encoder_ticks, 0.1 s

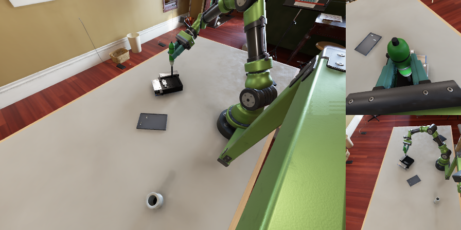R joints 27 34 -5 89 27 100 24, 462 -63 192, 25 79 -55, 95 -30 1, 31. Camera 27 444 537, 38 -45 -81, -76 -65 0
2350,2435,1991,3061,2354,3186,2322,31

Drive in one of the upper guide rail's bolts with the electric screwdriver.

2348,2436,1991,3065,2357,3177,2320,0
